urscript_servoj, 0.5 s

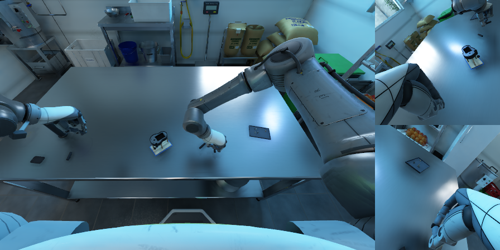R joints 89 27 -114 94 -89 86 4, 468 -134 45, 1 -2 -100, -18 -98 2, 0, tips 18 41 122, 20 60 123, 7 49 68, -11 46 60. L joints 95 111 -122 135 86 -23 -3, 452 425 203, 0 0 -100, -77 64 0, 0, tips 18 -47 132, 18 -54 135, 7 -49 67, -11 -47 60. Torso joints 731. Base. Head 0 52. Camera 130 3 662, 61 0 -79, 0 -100 0
servoj([1.5460, 0.4644, -1.9980, 1.6325, -1.5571, 1.5043, 0.0684]) # right
rq_move(255) # right
set_thumb([0.018, 0.041, 0.122]) # right
set_index([0.020, 0.060, 0.123]) # right
set_middle([0.007, 0.049, 0.068]) # right
set_ring([-0.011, 0.046, 0.060]) # right
servoj([1.6504, 1.9415, -2.1215, 2.3512, 1.5048, -0.4000, -0.0551]) # left
rq_move(255) # left
set_thumb([0.018, -0.047, 0.132]) # left
set_index([0.018, -0.054, 0.135]) # left
set_middle([0.007, -0.049, 0.067]) # left
set_ring([-0.011, -0.047, 0.060]) # left
set_torso([0.731])
set_base([0.000, 0.000, 0.0000])
set_head([-0.0001, 0.9081])

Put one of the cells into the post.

servoj([1.6096, 0.4332, -1.9655, 1.7073, -1.6618, 1.4542, -0.1675]) # right
set_thumb([0.019, 0.047, 0.120]) # right
set_index([0.021, 0.054, 0.121]) # right
servoj([1.6503, 1.9413, -2.1215, 2.3516, 1.5029, -0.3997, -0.0535]) # left
set_thumb([0.023, -0.081, 0.113]) # left
set_index([0.026, -0.019, 0.111]) # left
set_base([0.000, 0.000, -0.0002])
